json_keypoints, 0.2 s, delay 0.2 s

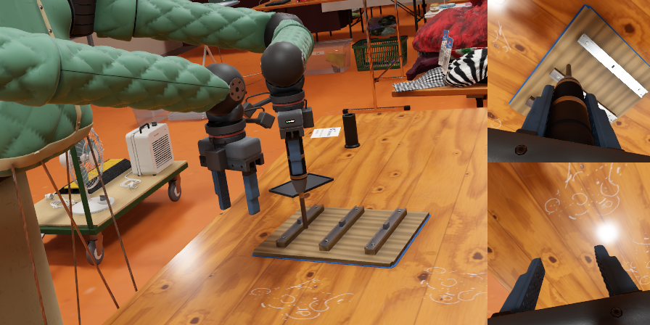R 660 -192 201, 0 0 -100, 94 -34 0, 60. L 686 48 191, 0 1 -100, -34 94 1, 35. Camera 1190 -1274 635, -41 87 -29, 91 38 -15
{"right": {"points": [659.6, -191.9, 321.1, 622.5, -178.2, 201.0, 697.4, -205.3, 201.2]}, "left": {"points": [686.8, 47.1, 311.4, 676.9, 73.8, 191.6, 695.7, 22.3, 191.2]}}

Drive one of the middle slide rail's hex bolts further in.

{"right": {"points": [659.3, -191.7, 321.1, 622.2, -178.0, 201.1, 697.1, -205.0, 201.2]}, "left": {"points": [714.9, 43.3, 311.5, 712.2, 53.6, 191.5, 719.0, 34.8, 191.4]}}
